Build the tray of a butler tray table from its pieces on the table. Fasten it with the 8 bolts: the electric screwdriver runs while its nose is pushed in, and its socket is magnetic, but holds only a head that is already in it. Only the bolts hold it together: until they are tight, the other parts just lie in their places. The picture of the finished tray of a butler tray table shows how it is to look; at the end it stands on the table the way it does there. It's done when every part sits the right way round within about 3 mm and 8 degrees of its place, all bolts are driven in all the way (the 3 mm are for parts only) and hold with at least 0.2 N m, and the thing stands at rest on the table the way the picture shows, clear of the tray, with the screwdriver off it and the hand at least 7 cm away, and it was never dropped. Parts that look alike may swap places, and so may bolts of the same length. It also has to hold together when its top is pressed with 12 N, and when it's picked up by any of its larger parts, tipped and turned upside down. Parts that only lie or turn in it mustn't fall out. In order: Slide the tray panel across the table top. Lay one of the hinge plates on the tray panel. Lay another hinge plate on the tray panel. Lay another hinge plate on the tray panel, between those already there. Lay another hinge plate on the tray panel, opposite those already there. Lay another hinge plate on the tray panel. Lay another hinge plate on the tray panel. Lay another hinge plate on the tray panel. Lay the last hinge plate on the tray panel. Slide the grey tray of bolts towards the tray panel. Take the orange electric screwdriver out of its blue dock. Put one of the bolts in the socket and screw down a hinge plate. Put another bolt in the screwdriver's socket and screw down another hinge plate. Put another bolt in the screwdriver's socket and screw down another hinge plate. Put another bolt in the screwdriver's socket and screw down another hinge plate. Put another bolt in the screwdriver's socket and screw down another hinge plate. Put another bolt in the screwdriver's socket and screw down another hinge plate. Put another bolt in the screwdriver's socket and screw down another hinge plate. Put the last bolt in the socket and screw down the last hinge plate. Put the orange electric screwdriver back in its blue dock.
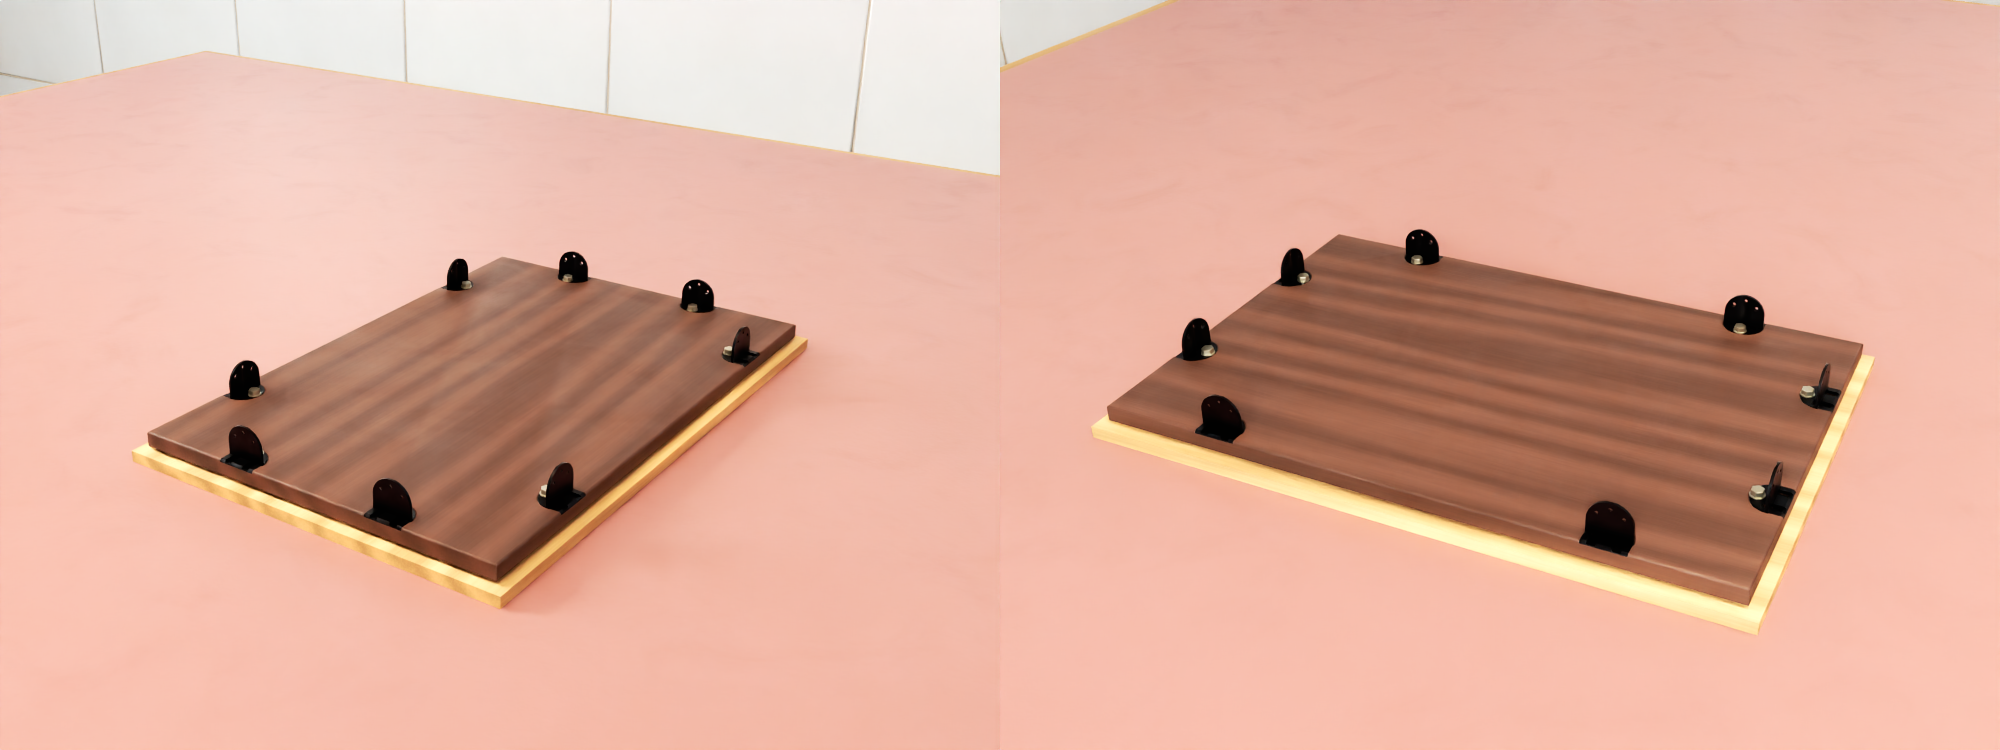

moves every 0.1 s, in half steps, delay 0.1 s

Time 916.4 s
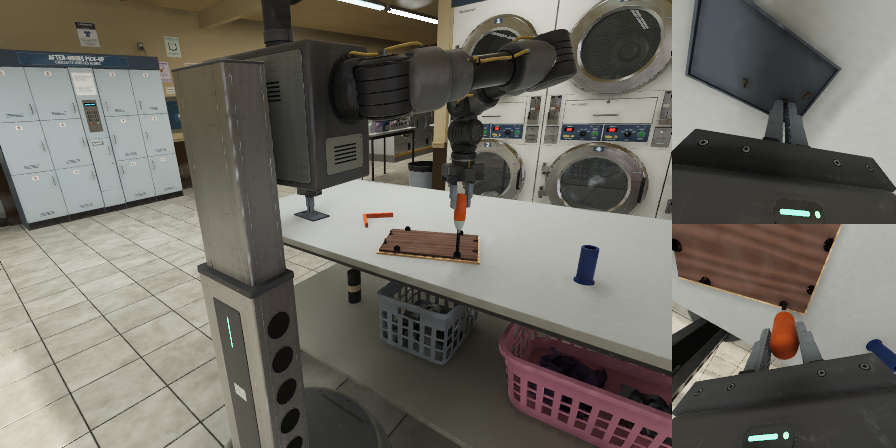C519 R589580508500600500599500515034e612485458 L464622654500600499415500553005e452528597

hold
hold
hold
hold
hold
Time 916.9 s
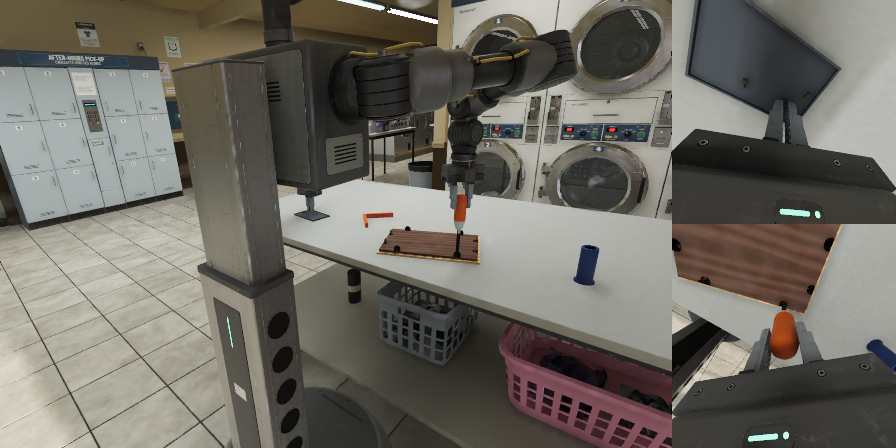C519 R589580508500600500599500515034e612486458 L464622654500600499415500553005e452528597

hold
hold
hold
hold
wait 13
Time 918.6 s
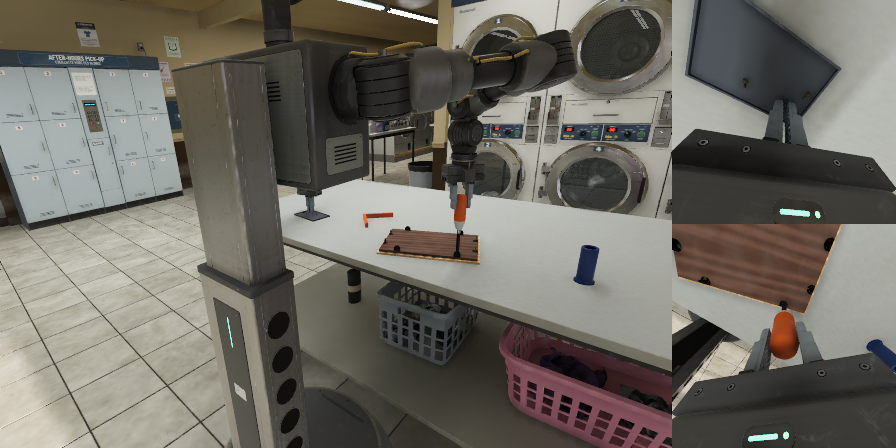C519 R589580508500600500599500515034e612486458 L464622654500600499415500553005e452528597

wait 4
L498502502
hold
L500502502
L500502502
